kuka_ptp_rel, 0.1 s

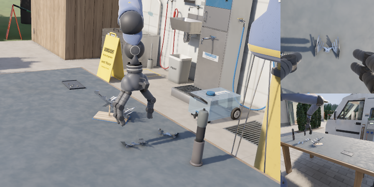R joints 84 56 -108 108 -64 -6 155, 660 -334 123, -2 11 -99, 97 -24 -5, 104, tips 0 -65 177, 15 62 178, -15 62 178. Torso joints 842. Base. Camera 1582 559 657, -69 -65 -32, -71 70 8

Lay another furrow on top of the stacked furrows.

PTP_REL {A1 -0.60, A2 -0.29, A3 -0.43, A4 -0.53, A5 0.84, A6 -0.38, A7 -0.36}
GRIP(104.4)
SET_torso({t1 3.7})
